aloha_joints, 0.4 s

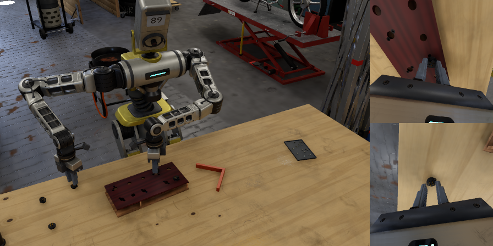R joints 95 111 -120 122 -106 70 -101, 225 -459 799, 0 0 -100, 90 43 0, 23. L joints 76 -11 -92 77 -104 88 -31, 358 -142 833, 0 -1 -100, -87 50 -1, 21. Torso joints 375. Base. Camera 1393 -589 1794, -73 41 -55, 49 87 0
[1.321, -0.189, -1.600, 1.345, -1.817, 1.527, -0.550, 0.19, 1.656, 1.942, -2.089, 2.136, -1.846, 1.218, -1.768, 0.21, 0.375, 0.000, 0.000, 0.000]

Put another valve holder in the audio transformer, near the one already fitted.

[1.310, -0.192, -1.610, 1.327, -1.825, 1.513, -0.561, 0.14, 1.656, 1.942, -2.089, 2.136, -1.845, 1.218, -1.768, 0.21, 0.375, 0.000, 0.000, 0.000]
